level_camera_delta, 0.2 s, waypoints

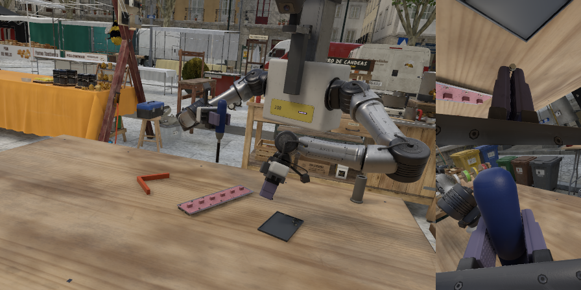R 32 207 1020, 49 -2 -87, -87 0 -49, 32. L 188 406 884, -31 91 -28, -3 -30 -95, 3. Base. Camera 501, 2 28 96, 100 -9 0

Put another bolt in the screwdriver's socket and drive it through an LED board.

R500499499499500502469 L470497544458588493503 B500500499
